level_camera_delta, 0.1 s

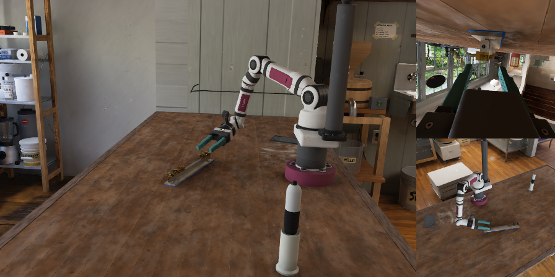R 0 410 1425, -55 26 -79, 82 0 -57, 48. Camera 470, 1 25 97, 100 -2 0

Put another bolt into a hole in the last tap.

R501499501500500500468
